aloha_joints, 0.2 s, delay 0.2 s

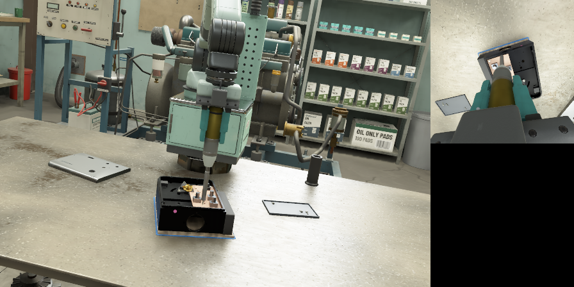R joints -12 41 4 84 -3 54 3, 538 108 247, 0 0 -100, 24 -97 0, 34. Camera 1536 284 501, -95 -16 -26, -20 97 14
[-0.209, 0.724, 0.066, 1.473, -0.057, 0.945, 0.048, 0.36]

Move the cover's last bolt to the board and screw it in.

[-0.207, 0.720, 0.066, 1.483, -0.057, 0.938, 0.047, 0.01]
